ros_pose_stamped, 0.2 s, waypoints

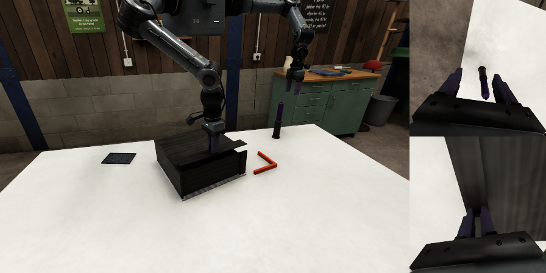R 457 -300 171, 5 -1 -100, -98 19 -5, 17. L 413 370 267, 0 0 -100, 91 -42 0, 68. Base. Camera 958 -766 581, -68 57 -46, 65 76 -2
right_pose: {position: {x: 0.4574, y: -0.3003, z: 0.1708}, orientation: {x: -0.636, y: 0.772, z: -0.019, w: 0.015}}
right_gripper: {position: 0.0169}
left_pose: {position: {x: 0.4129, y: 0.3704, z: 0.2668}, orientation: {x: -0.844, y: -0.537, z: -0.002, w: 0.000}}
left_gripper: {position: 0.0678}
base: {forward: 0.0000, left: 0.0000, turn_left: 0.000}

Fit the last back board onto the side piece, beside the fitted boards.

right_pose: {position: {x: 0.4587, y: -0.2992, z: 0.1688}, orientation: {x: -0.635, y: 0.771, z: -0.034, w: 0.026}}
right_gripper: {position: 0.0000}
left_pose: {position: {x: 0.4129, y: 0.3702, z: 0.2668}, orientation: {x: -0.844, y: -0.537, z: -0.002, w: 0.000}}
base: {forward: 0.0001, left: -0.0002, turn_left: 0.000}
